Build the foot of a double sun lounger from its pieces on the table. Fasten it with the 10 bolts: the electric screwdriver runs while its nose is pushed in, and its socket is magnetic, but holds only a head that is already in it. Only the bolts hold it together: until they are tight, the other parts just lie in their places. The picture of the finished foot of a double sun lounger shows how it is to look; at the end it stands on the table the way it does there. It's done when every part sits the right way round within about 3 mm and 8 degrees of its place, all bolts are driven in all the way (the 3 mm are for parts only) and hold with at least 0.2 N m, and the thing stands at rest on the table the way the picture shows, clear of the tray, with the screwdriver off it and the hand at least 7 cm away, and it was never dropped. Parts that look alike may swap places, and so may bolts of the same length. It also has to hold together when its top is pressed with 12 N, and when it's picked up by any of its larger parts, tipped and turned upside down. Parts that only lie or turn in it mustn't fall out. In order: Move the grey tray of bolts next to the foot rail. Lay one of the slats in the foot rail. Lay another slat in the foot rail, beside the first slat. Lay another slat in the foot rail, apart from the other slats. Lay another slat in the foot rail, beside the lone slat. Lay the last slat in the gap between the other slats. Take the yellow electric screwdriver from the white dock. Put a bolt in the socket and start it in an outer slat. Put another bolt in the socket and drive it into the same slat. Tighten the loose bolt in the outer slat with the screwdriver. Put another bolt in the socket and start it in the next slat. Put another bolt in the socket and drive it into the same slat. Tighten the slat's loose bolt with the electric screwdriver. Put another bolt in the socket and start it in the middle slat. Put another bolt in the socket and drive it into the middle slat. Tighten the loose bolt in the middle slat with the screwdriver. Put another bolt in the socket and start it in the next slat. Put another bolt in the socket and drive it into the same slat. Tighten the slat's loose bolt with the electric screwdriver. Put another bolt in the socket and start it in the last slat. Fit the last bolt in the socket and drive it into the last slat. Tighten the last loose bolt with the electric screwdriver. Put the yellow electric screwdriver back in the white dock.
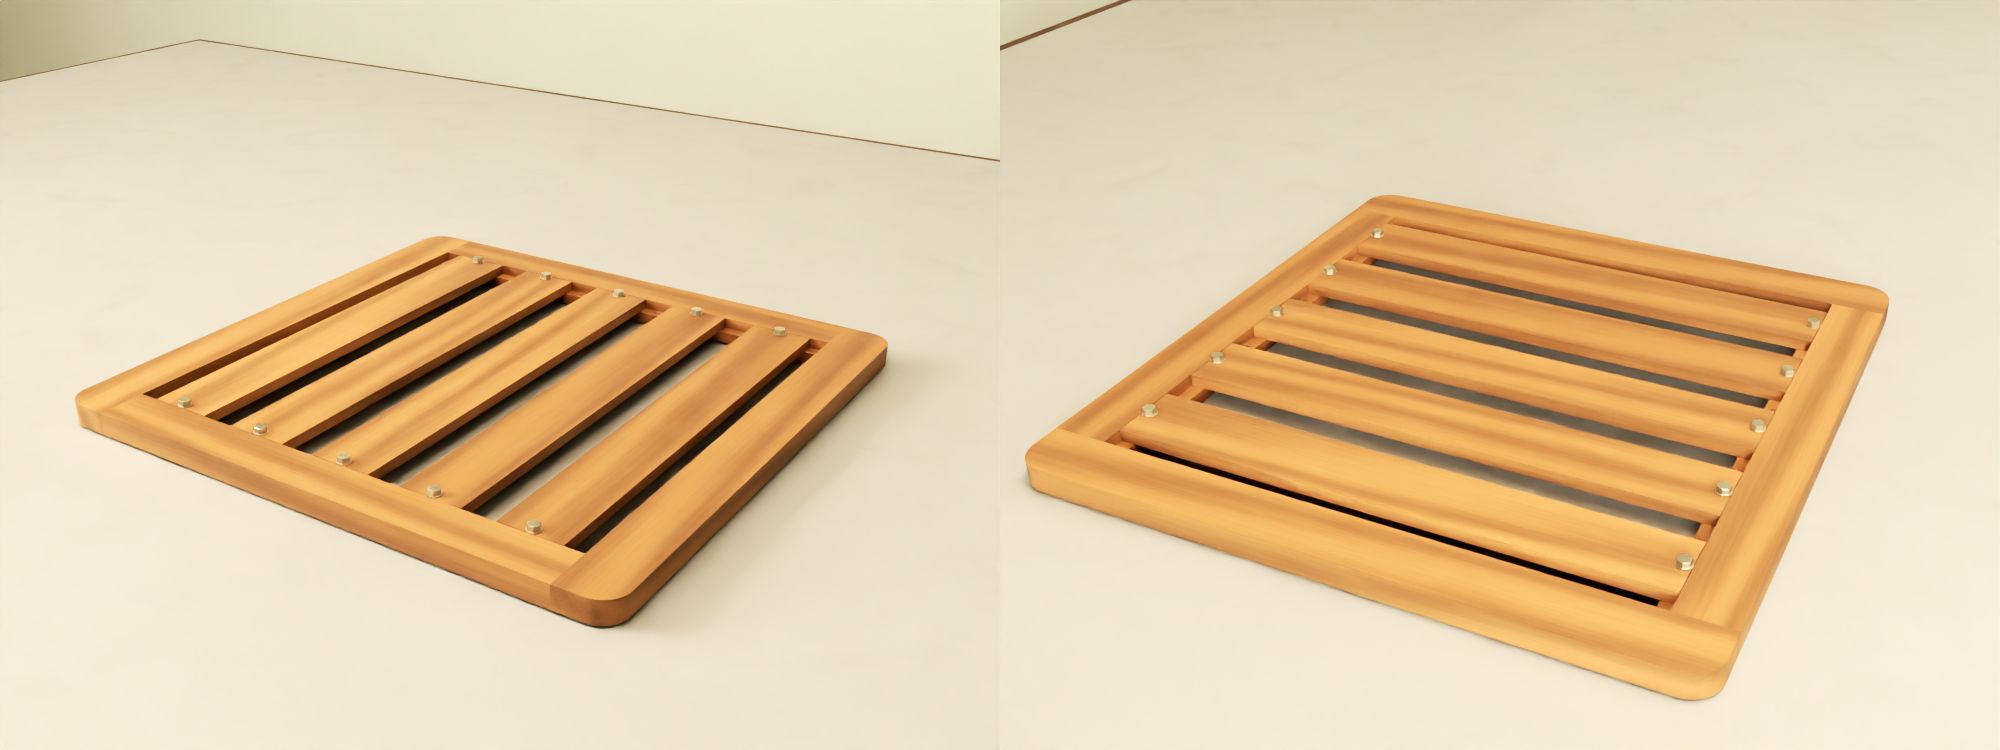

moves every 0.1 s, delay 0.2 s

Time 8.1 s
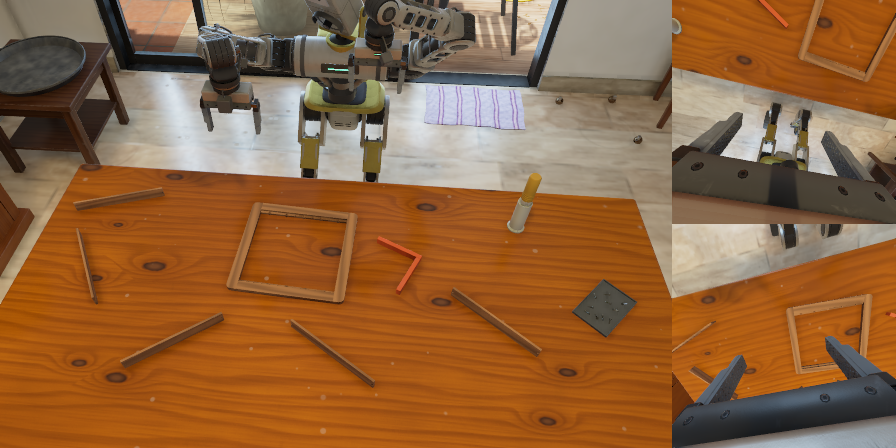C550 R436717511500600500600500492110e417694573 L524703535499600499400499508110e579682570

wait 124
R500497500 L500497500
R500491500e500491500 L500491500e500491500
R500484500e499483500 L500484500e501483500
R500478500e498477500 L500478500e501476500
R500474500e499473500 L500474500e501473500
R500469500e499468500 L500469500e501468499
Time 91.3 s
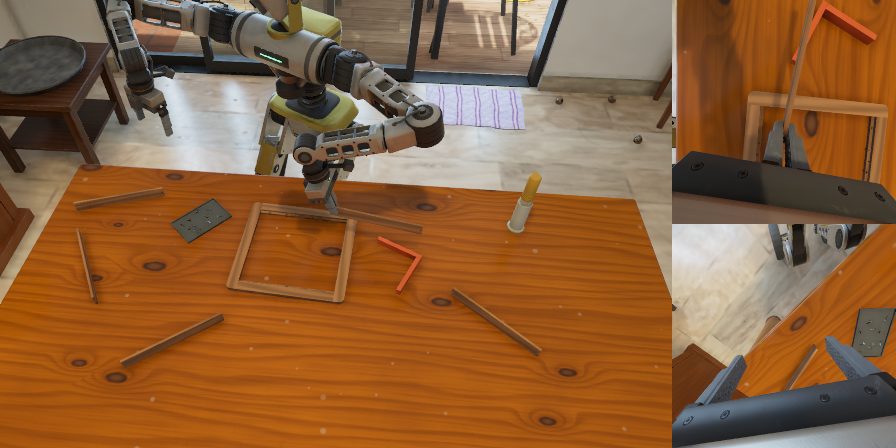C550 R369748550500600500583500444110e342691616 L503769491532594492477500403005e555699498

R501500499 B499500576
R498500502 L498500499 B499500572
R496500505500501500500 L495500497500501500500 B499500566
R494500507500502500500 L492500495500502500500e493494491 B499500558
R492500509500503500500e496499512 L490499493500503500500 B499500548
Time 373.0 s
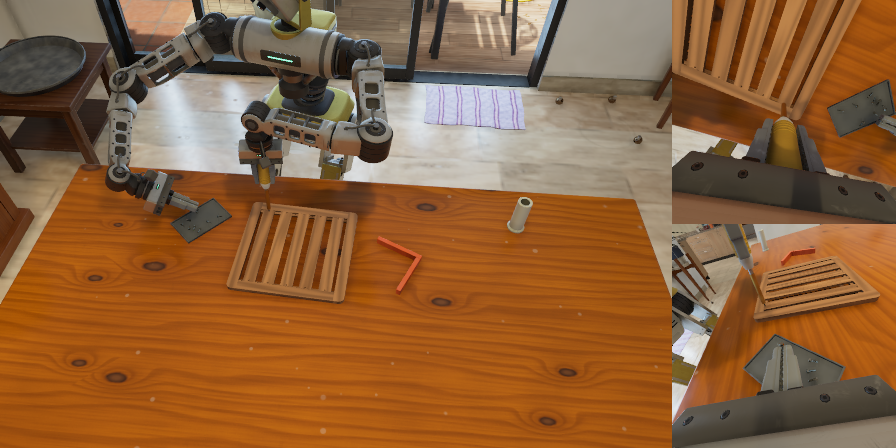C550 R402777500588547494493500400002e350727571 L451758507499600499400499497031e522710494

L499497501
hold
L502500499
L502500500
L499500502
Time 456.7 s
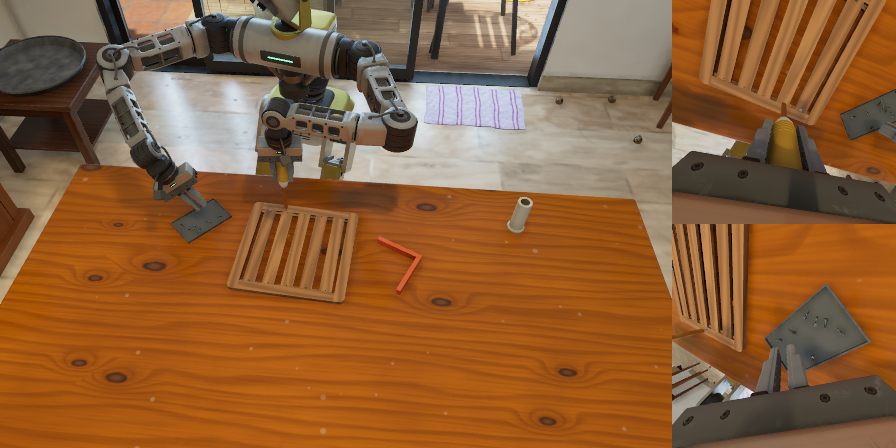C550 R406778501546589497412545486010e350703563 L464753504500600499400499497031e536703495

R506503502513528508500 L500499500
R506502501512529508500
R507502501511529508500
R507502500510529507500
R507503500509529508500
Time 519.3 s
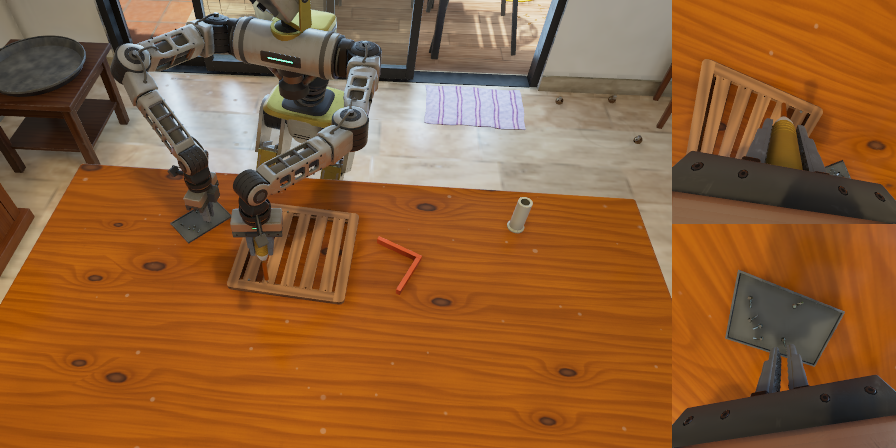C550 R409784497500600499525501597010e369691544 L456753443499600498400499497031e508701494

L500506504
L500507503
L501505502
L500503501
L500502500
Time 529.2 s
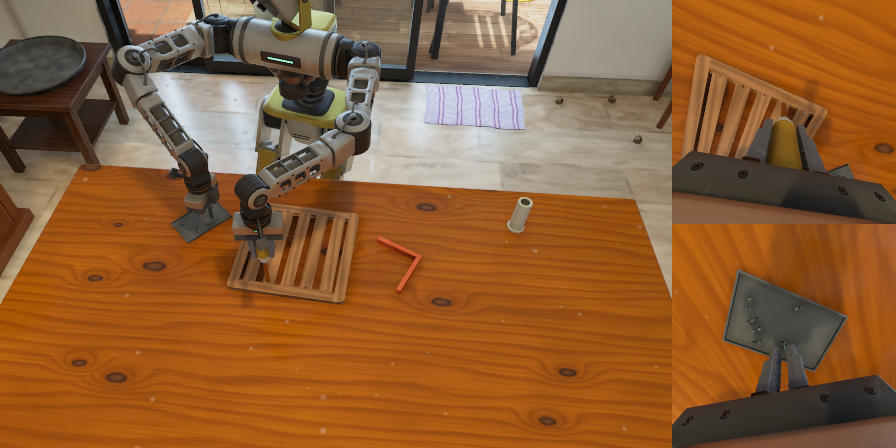C550 R408787498500600499520501598010e369694544 L455758445500600498400500497031e509703494

R500505500 L499500502
R500504500 L498500502
R500504500 L500500499
L502500498
R500501500500500500490 L503500500
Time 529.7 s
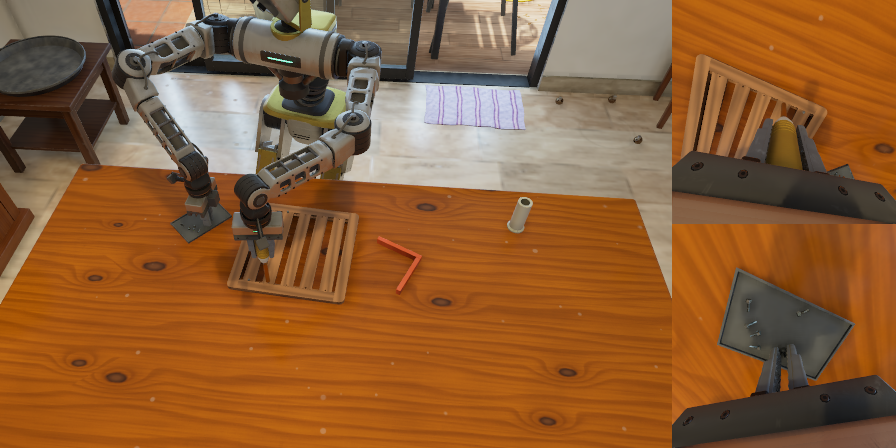C550 R408790498500600500518500598010e369695544 L455758445500600498400500497031e510703494

L501501501
hold
L499501500
hold
R500500500
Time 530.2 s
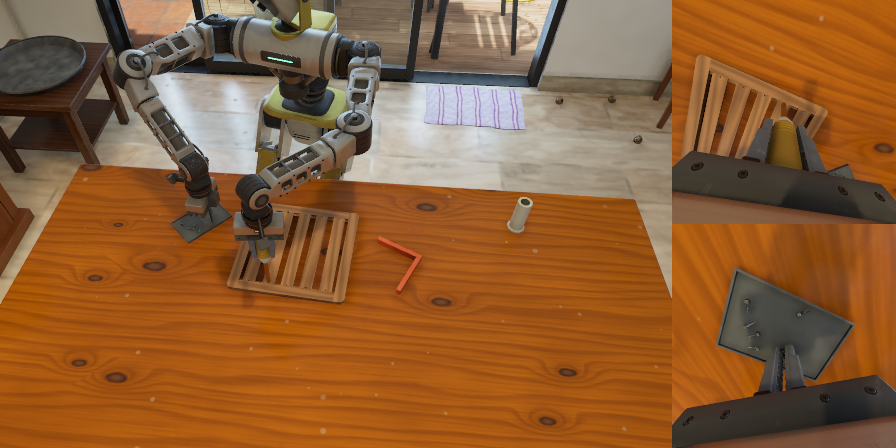C550 R408791498500600500518500598006e369695543 L456758445500600498400500497031e510704494

R499499501
R499499502
R498500503
R498500503
R498500501500500500514e495506503
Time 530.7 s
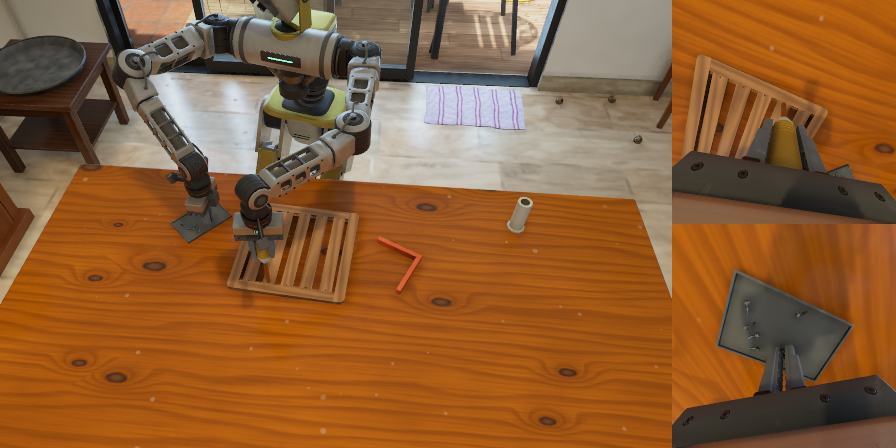C550 R408790498500600499518500598006e369695544 L456758445500600498400500497031e510703494

R499500500500500500505
hold
hold
hold
hold
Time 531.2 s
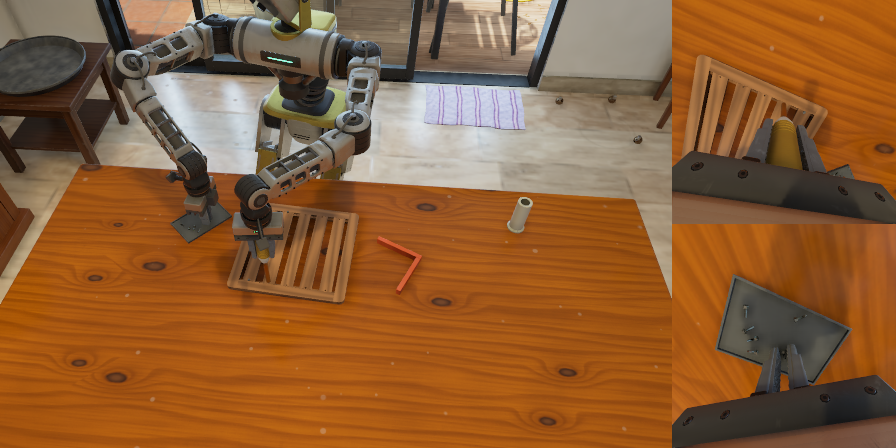C550 R407790499500600499518501598011e367696545 L456758445500600498400500497031e510703494

hold
R501500500
R502500500
R503501499
R504501499
R503501499
R503501500
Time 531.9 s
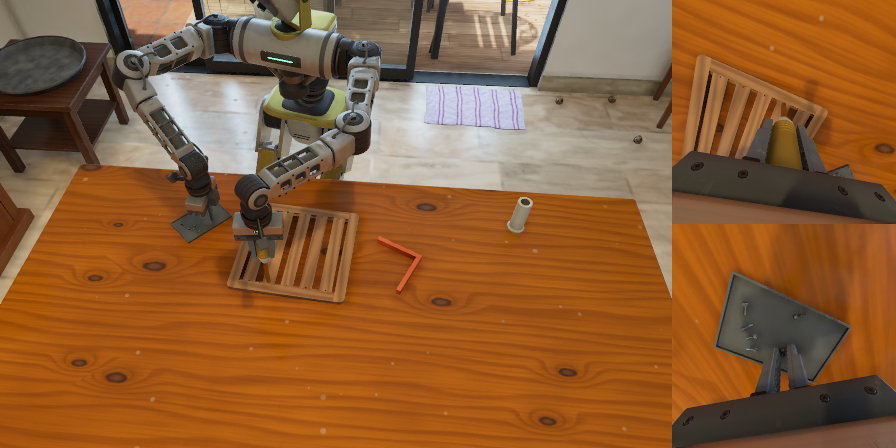C550 R408791499500600500518501598011e367696545 L456758445500600498400500497031e510703494

hold
hold
R501502500500500500489
hold
hold
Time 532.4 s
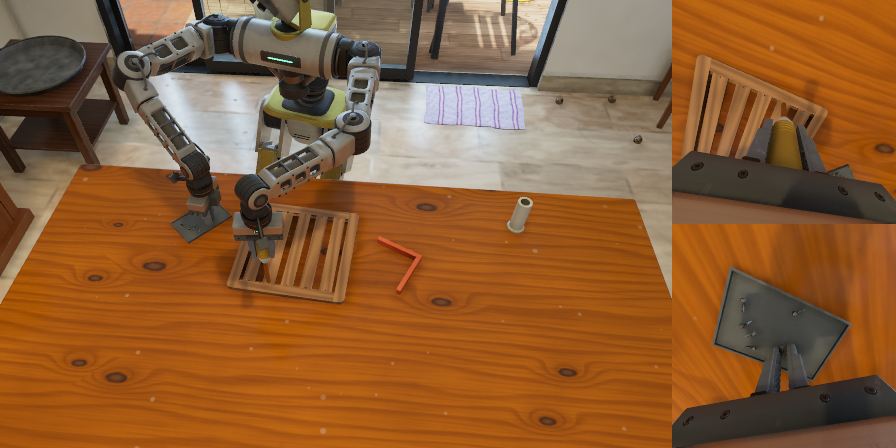C550 R409791499500600500518500598010e368696544 L456758445500600498400500497031e510703494

hold
hold
hold
hold
hold
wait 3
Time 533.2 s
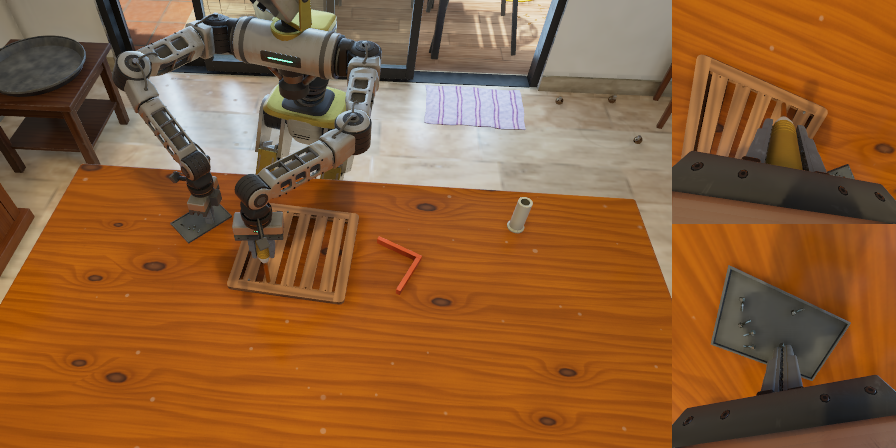C550 R409791499500600500518500598002e368697544 L456758445500600498400500497031e510704494

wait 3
R499499499 L500500500
R499496499 L499498500
R499489500500498499500 L500498499
R499484501500495498500 L501498499
R499484501500489497500 L500499500
R500488500499482494500 L498500502
R499493500498476492500 L498501501
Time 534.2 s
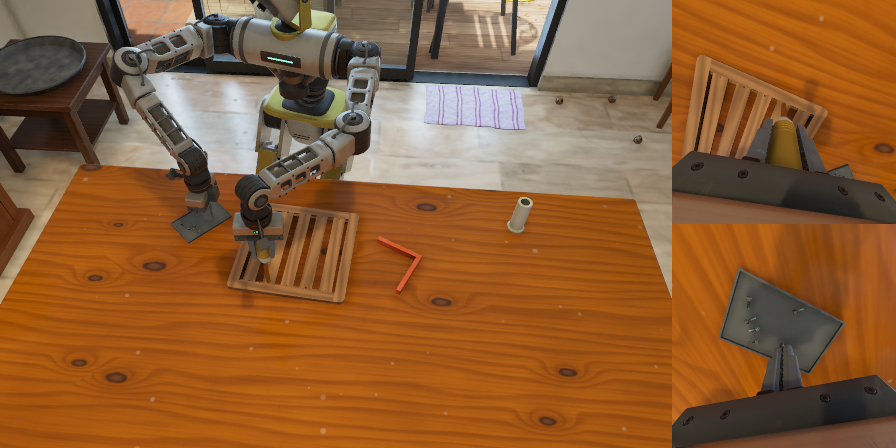C550 R409786499502600499513500599002e367695545 L456758445500600499400500497031e510703494

R498497501497472490500 L501500498
R498499500495469490500 L502500498
R498499500494469490500 L501500501
R498499501493469490500 L499500502
R498499501492470490500 L497500500
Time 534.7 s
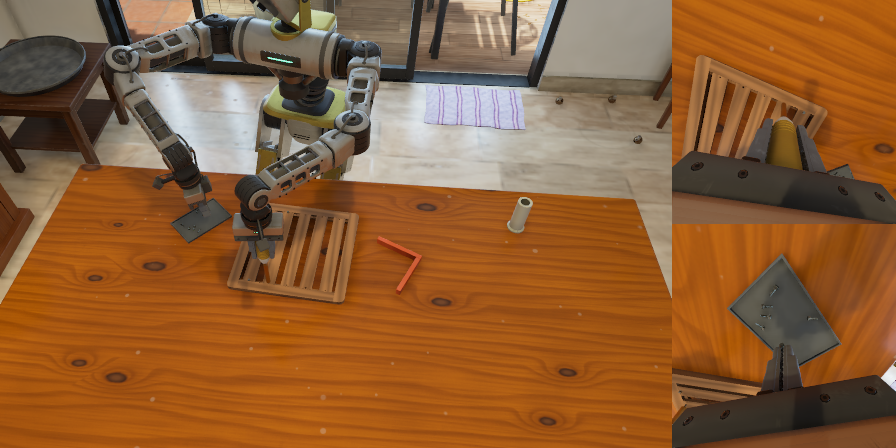C550 R408783499518598499466508594002e360697551 L456758445500600499400500497031e509704494

R498499500490470491500 L498501499
R498498500489470491500
R498498501488470491500 L501501500
R498499501487471490500
R498499500486472490500
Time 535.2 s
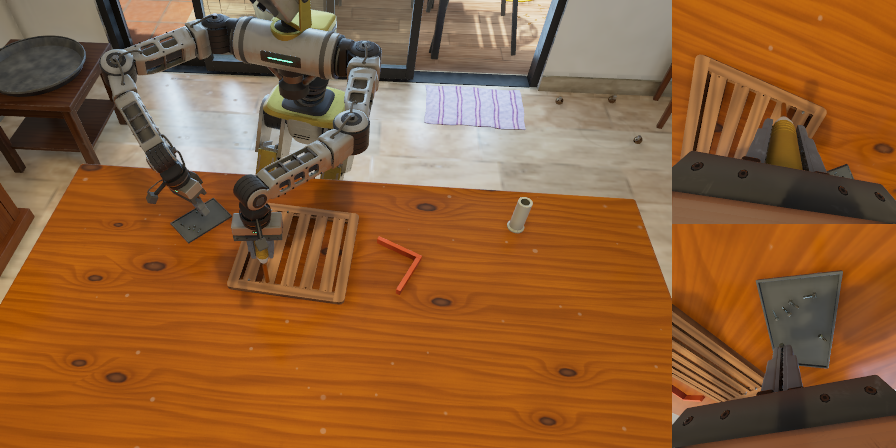C550 R407782499538593497423533554002e352706560 L455758445500600498400500497031e509704494

R497498500485472491500
R498497500484472491500
R498497500483473491500
R498498500482474491500
R498498500481475491500
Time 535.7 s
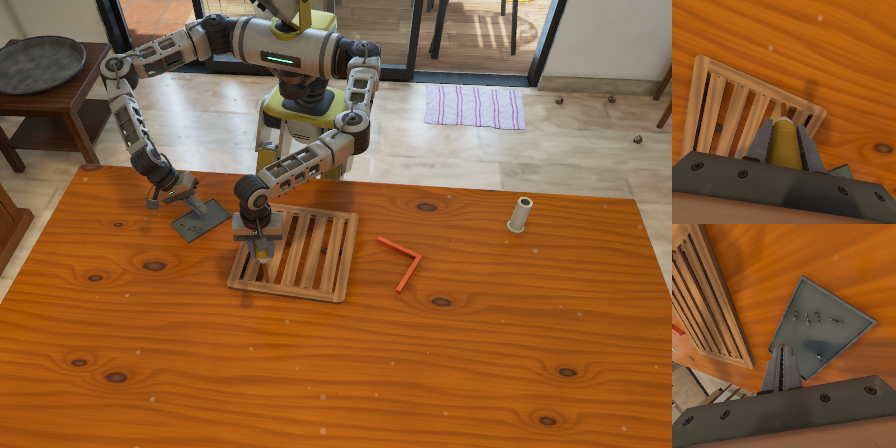C550 R406780499555583497416555499002e349714565 L455758445500600498400500497031e509704494

R498498501480475491500e498510507
R497497501479476491500
R497497500478477491500
R497498500477477491500
R498498500476478491500
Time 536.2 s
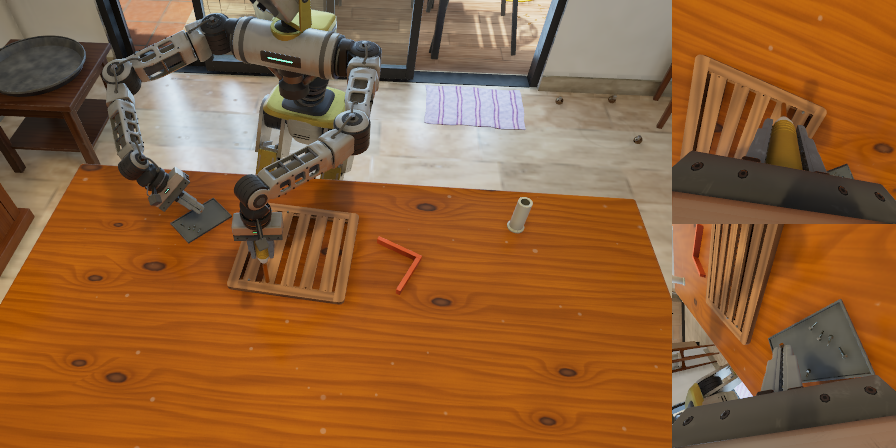C550 R404779500568573496436557449002e348719569 L455758445500600498400500497031e509704494

R498498501476479492500
R497498501475480492500
R497497500474481491500
R498497500475483491500
R498498500476485493500
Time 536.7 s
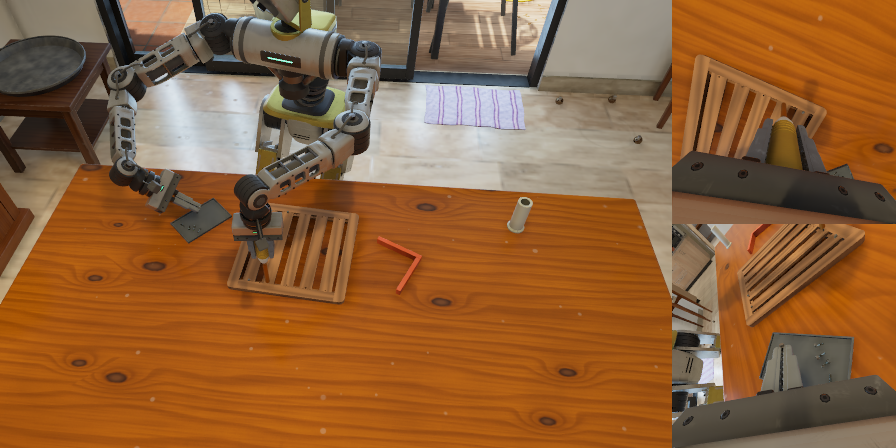C550 R403778500581559495471532410002e349726572 L455758445500600498400500497031e509704494

R498498501480489495500
R499499501487493496500
R499499500493496498500
hold
hold
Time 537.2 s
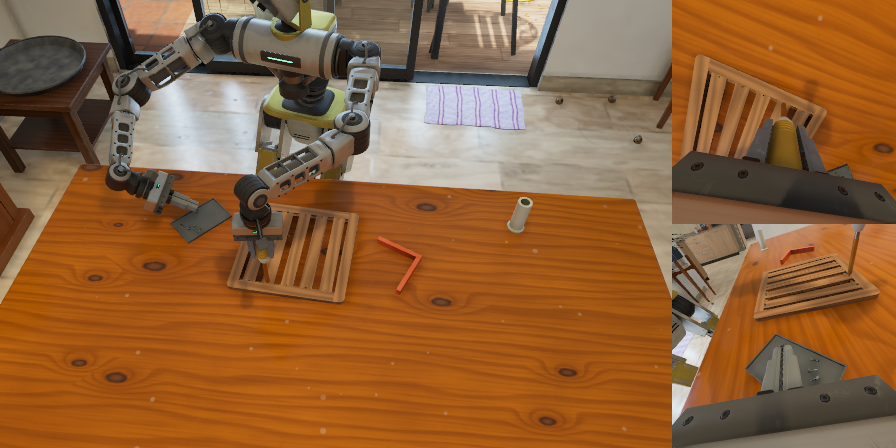C550 R402777500588547495494500400002e351732573 L455758445500600498400500497031e509704494

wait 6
L500500500
L500499500
L499499501
hold
L500500499
L502500498
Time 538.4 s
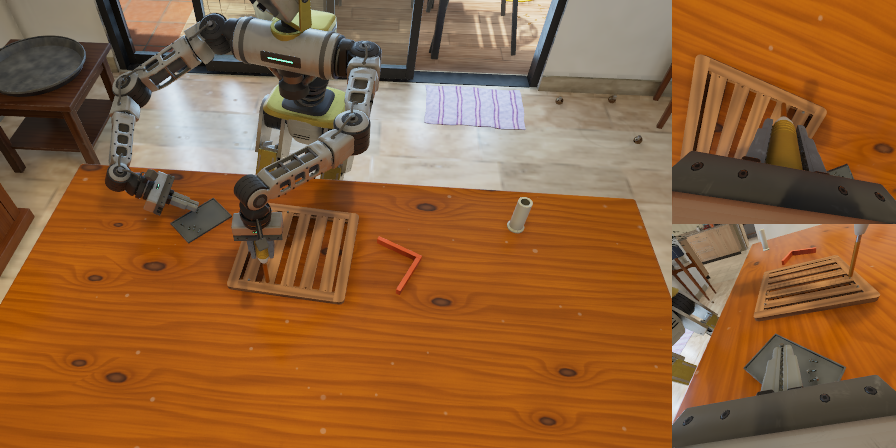C550 R402777500588548495494500400002e351732573 L455758445500600498400500497031e509704494

L501499500
L499499502
L499499501
L501499499
L502500499
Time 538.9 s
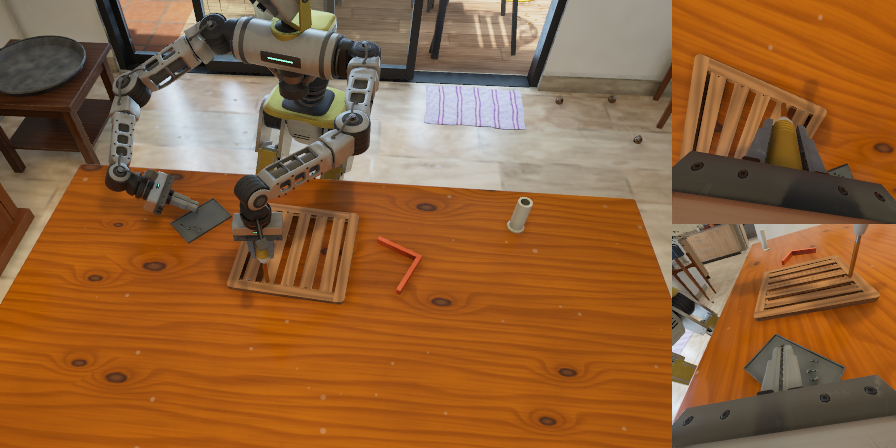C550 R402777500588548495494500400002e351732573 L455758445500600498400500497031e509704494

L503500501
L502500501
L500501500
L499501499
hold
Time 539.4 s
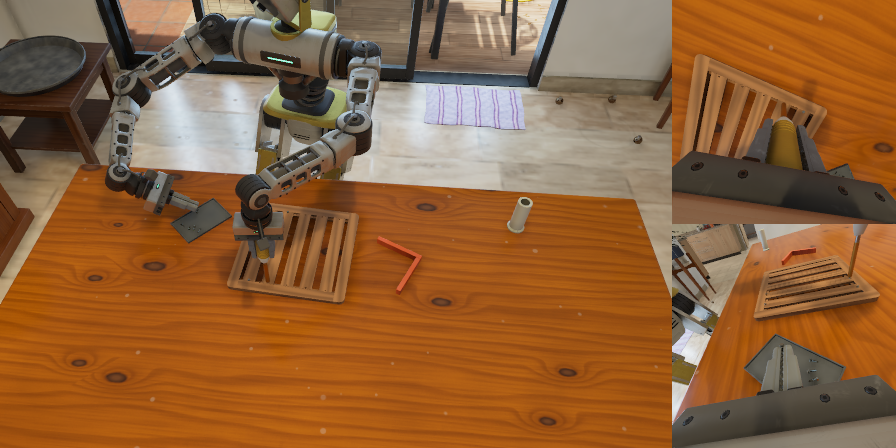C550 R402777500588548495494500400002e351732573 L456758445499600498400499497031e510704494

hold
hold
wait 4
L501501500
L501502500
L501503500
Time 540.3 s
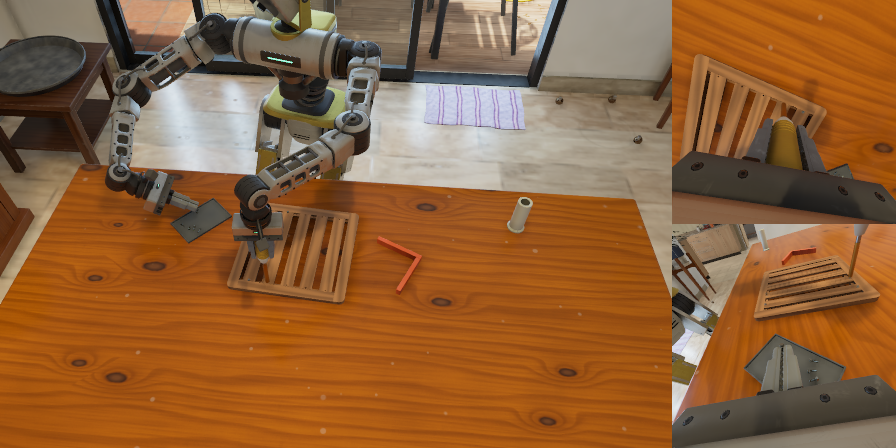C550 R402777500588548495494500400002e351732573 L455758445500600499400500497031e509704494

L501505500
L501506500
hold
L501504501
hold
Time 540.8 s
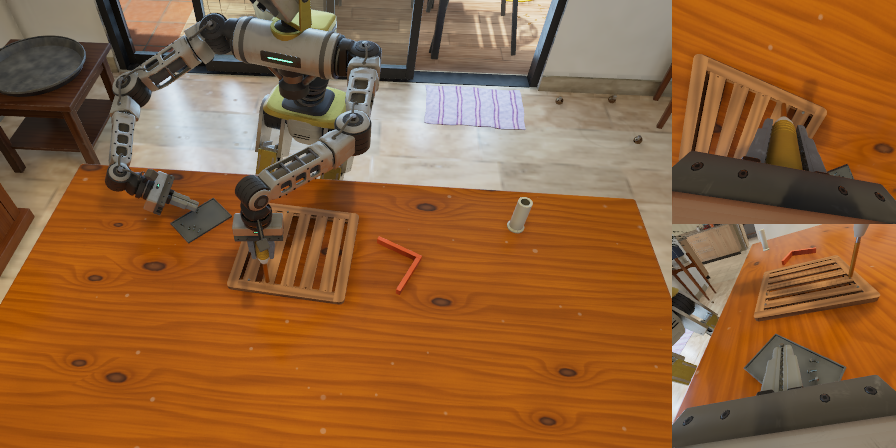C550 R402777500588548495494500400002e351732573 L455759445499600498400499497031e510704494

L501504500
hold
L501505500
hold
hold
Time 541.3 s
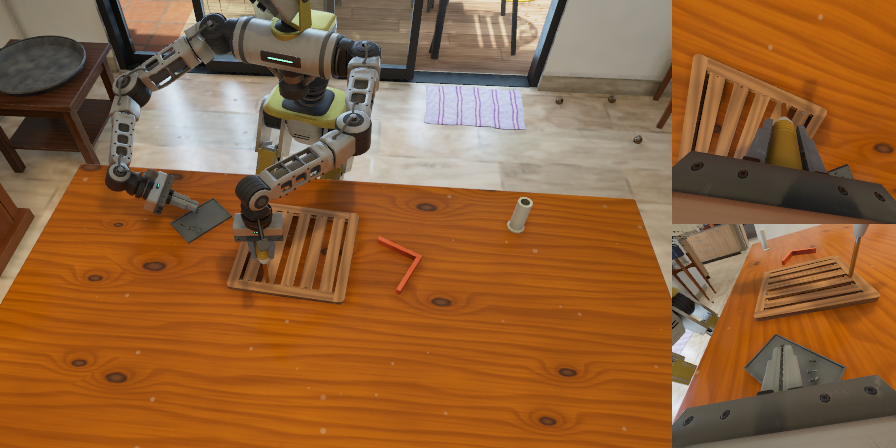C550 R402777500588548495494500400002e351732573 L455759445499600498400499497031e510704494

L502505500
hold
hold
hold
hold
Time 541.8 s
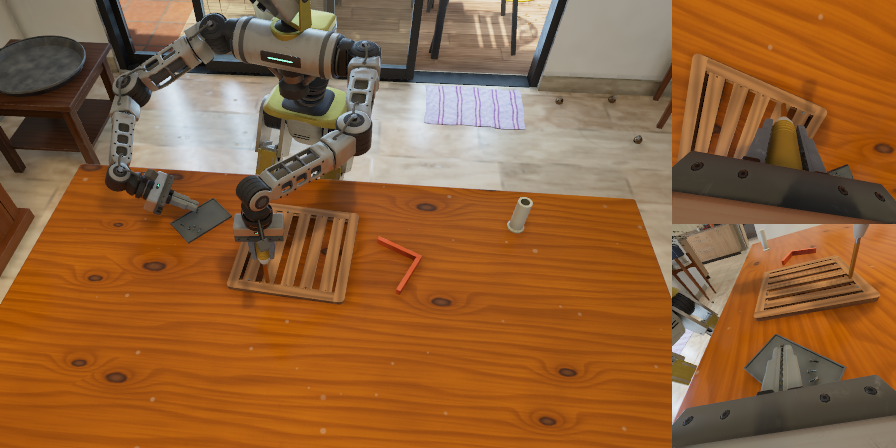C550 R402777500588548495494500400002e351732573 L456759445499600498400499497031e510704494

hold
L502505501
hold
hold
hold
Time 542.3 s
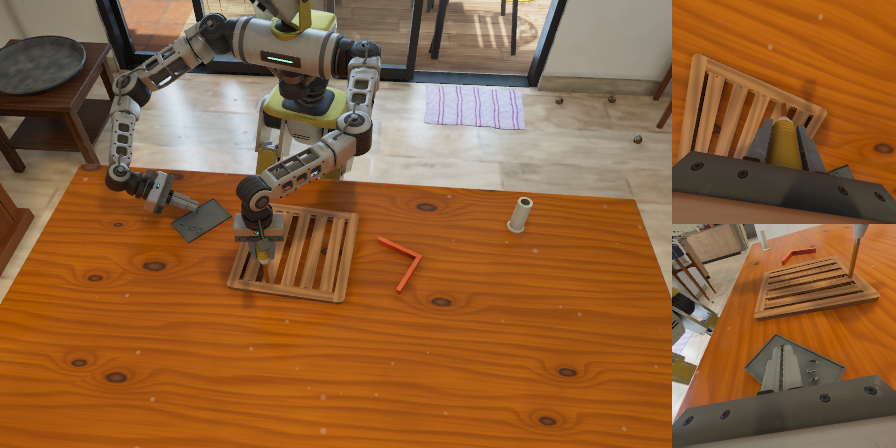C550 R402777500588548495494500400002e351732573 L456760445499600498400499497031e511704494

L501506500
hold
hold
hold
hold
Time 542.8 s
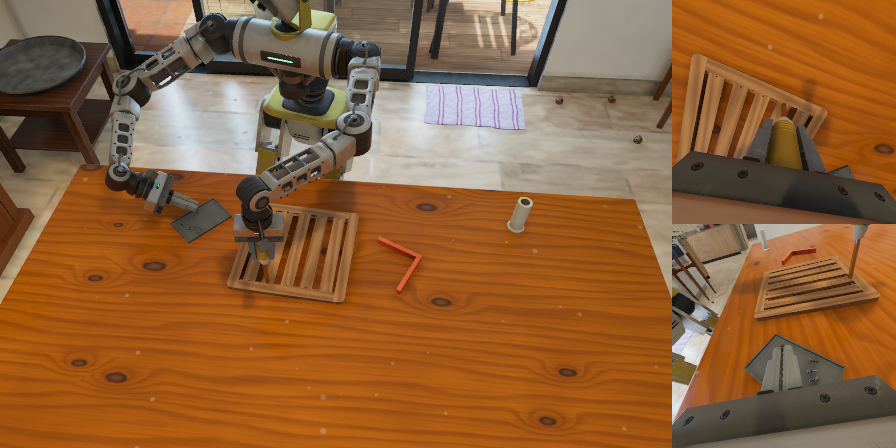C550 R402777500588548495494500400002e351732573 L456760445499600498400499497031e510705494

hold
hold
hold
L501506501
hold
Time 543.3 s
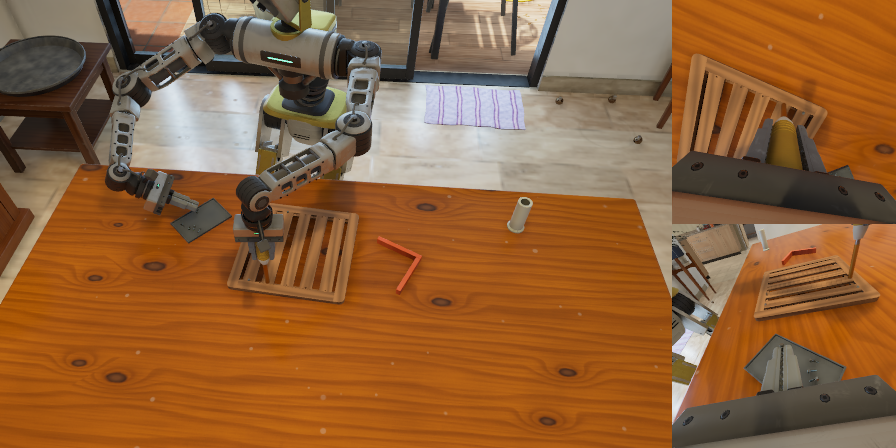C550 R402777500588548495494500400002e351732573 L455760445499600498400499497031e510705494

hold
hold
hold
L501506500
hold
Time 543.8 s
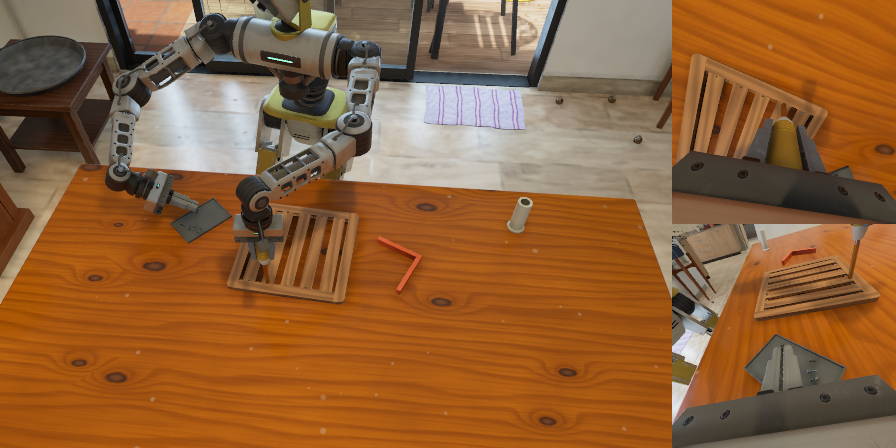C550 R402777500588548495494500400002e351732573 L455760445499600498400499497031e510705494

hold
L502505501
hold
hold
L501505500
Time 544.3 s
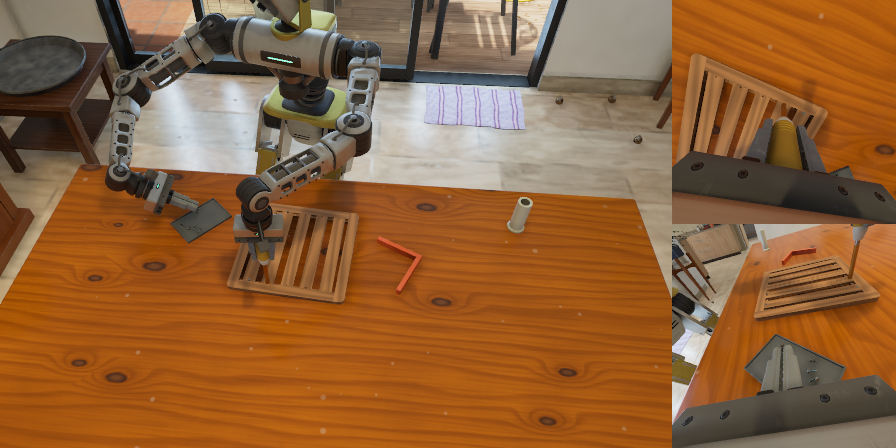C550 R402777500588548495494500400002e351732573 L455761445499600498400499497031e510705494

hold
hold
hold
L501506501
hold
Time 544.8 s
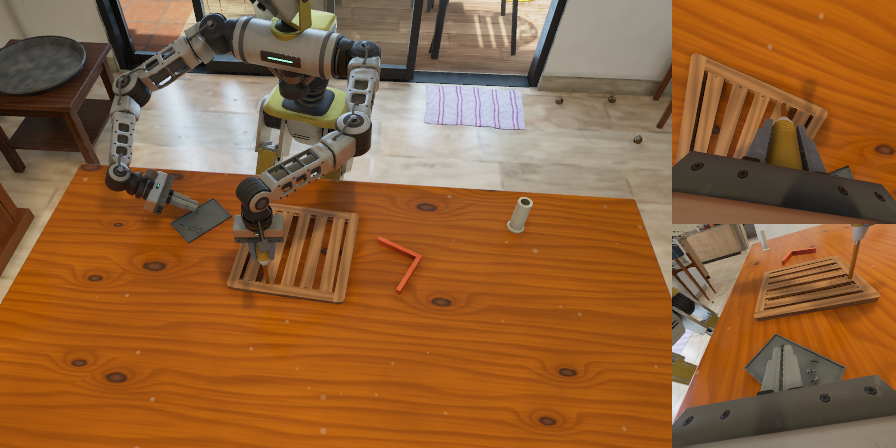C550 R402777500588548495494500400002e351732573 L455760445499600498400499497031e510705494

L501505500
L501501500
L501499500
L501504501
L502509501
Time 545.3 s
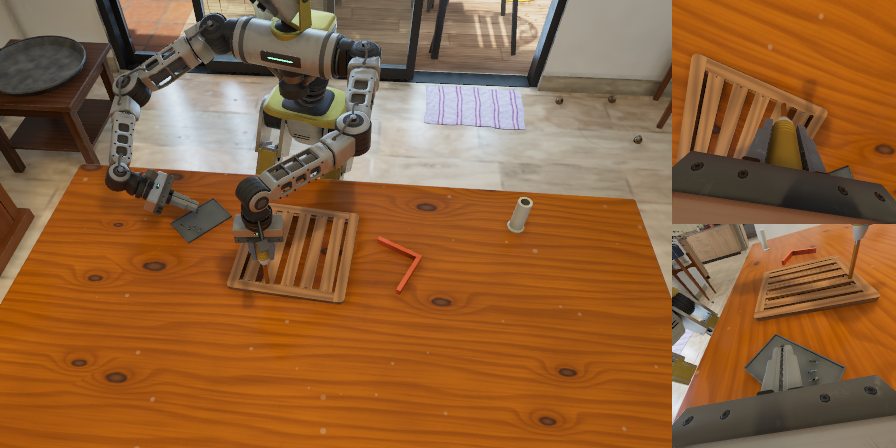C550 R402777500588548495494500400002e351732573 L455760445499600498400499497031e510705494

L502509501
hold
L502508501
hold
hold
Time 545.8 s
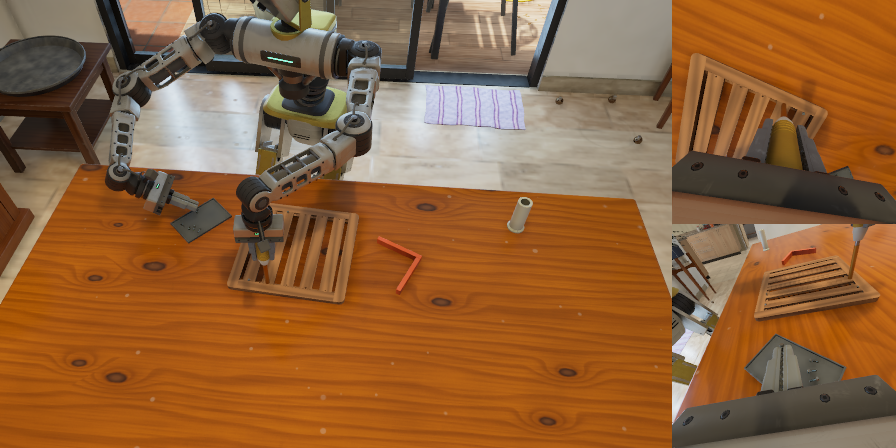C550 R402777500588548495494500400002e351732573 L455761445499600498400499497031e510705494

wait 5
L501506500
L501502500
L501498501499500499500
L502498504495500499500
L502500508491500500500
L503501514486500501500
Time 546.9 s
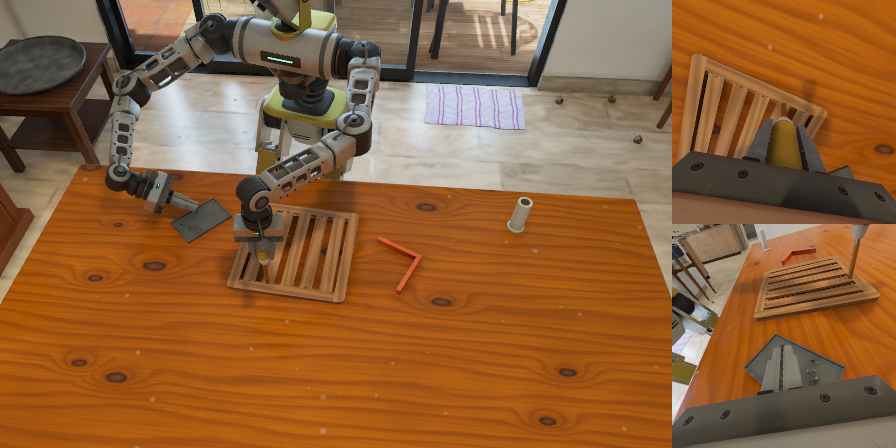C550 R402777500588548495494500400002e351732573 L455760445499600497400499497031e511704494

L504502518483500502500
L504503519482500502500
L504503519483500502500
L503504518484500502500
L502502515488500502500
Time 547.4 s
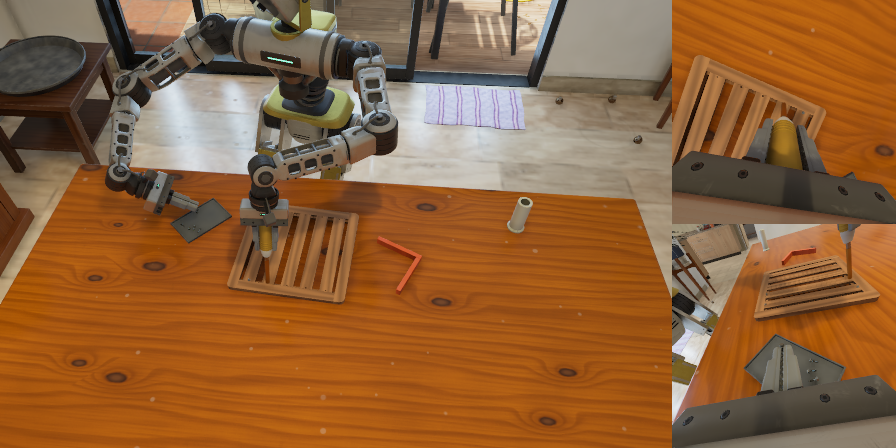C550 R402777500588548495494500400002e351732573 L457760453496596471400495498031e527703494

L501498508
L500493503
L500488504501500500500
L501485511503500500500
L504486522506500499500
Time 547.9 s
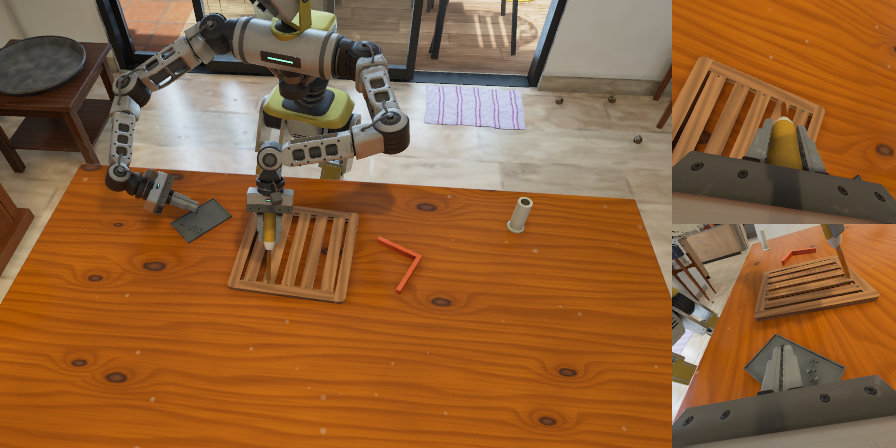C550 R402777500588548495494500400002e351732573 L458761459493589455400492499031e532703495

L506488533509500498500
L507491542512500498500e506491502
Re500498499 L507493548514500498500
R500500500 L508493551515500498500
L508493551516500497500
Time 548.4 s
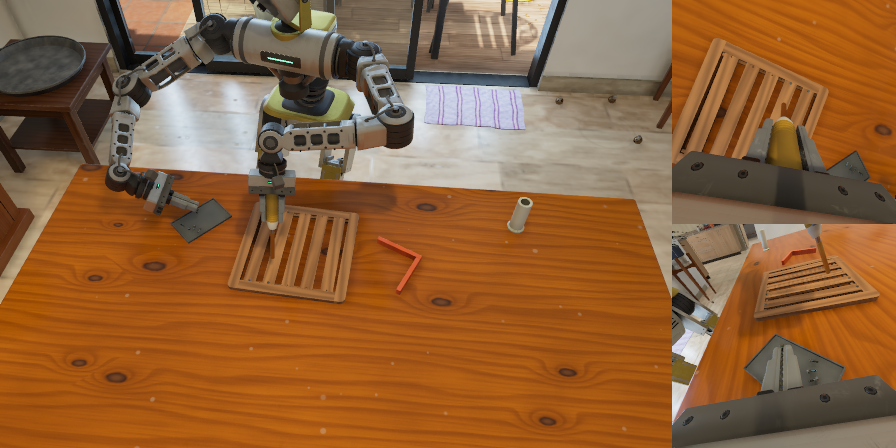C550 R402777500588548495494500400002e351732573 L460754472495594466400494498031e535699495

L509496550516500497500
L508498546514500498500
L506502537510500498500
L504504525507500498500
L501506513504500499500
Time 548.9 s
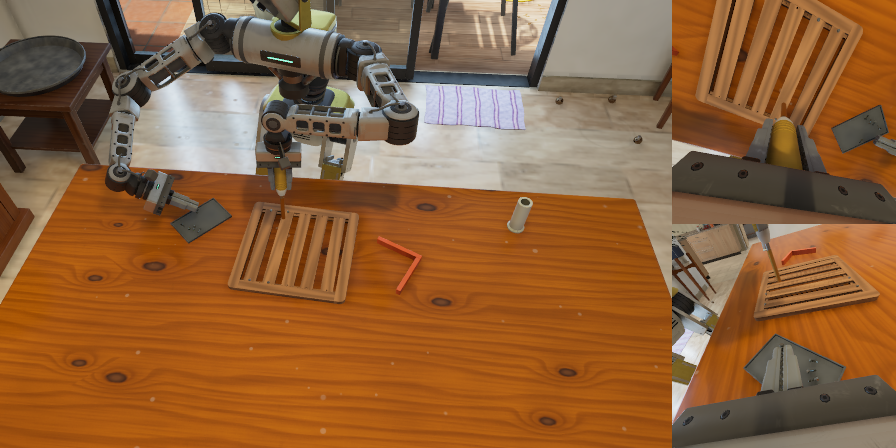C550 R402777500588548495494500400002e351731573 L464752498498600492400498497031e537698496

L500505504
hold
hold
hold
hold
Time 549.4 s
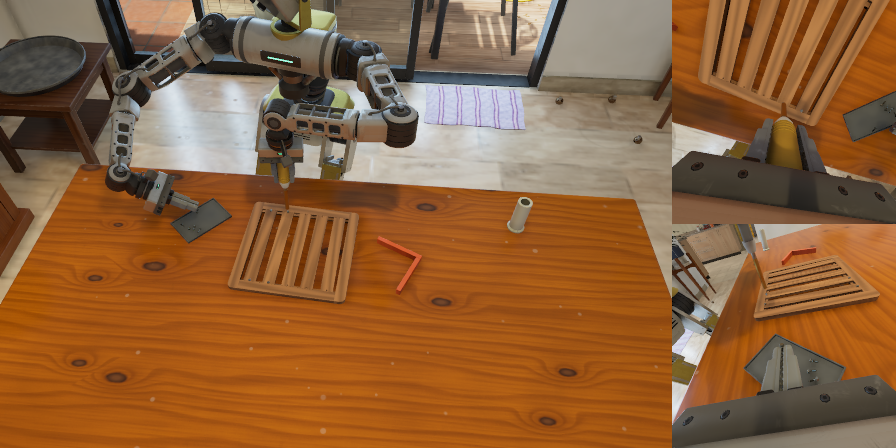C550 R402777500588548495494500400002e351731573 L464754504500600499400500497031e536699496

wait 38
L500501501
L501503501
L501505501
L500505501
L500505502
L500505502
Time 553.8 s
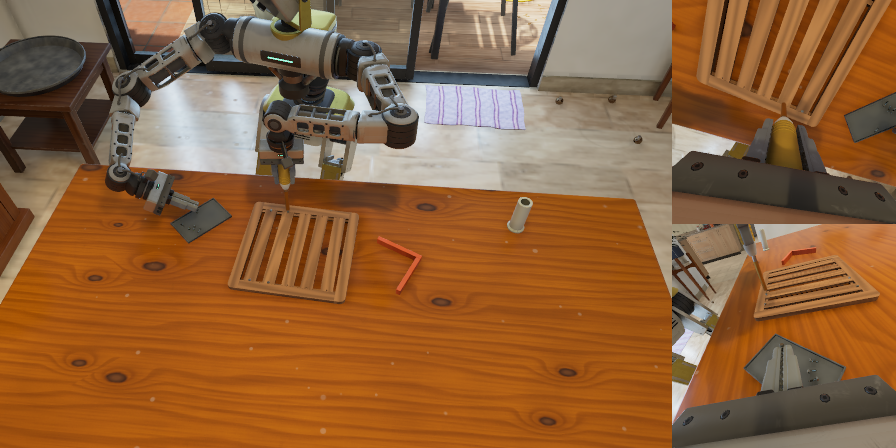C550 R402777500588548495494500400002e351731573 L465756505500600499400500497031e537700496

L500504501
L500504500
L500503500
L500503501
L500504500
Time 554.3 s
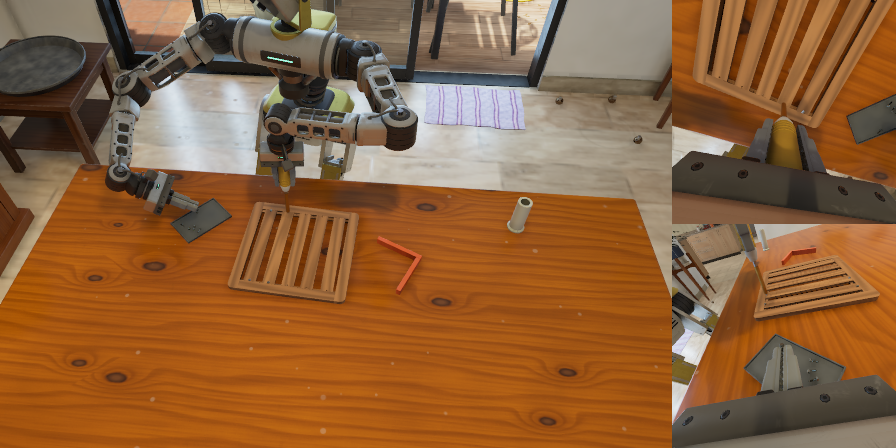C550 R402777500588548495494500400002e351731573 L465758505500600499400500497031e537701496

L501505500
L501505500
L501506501
hold
hold
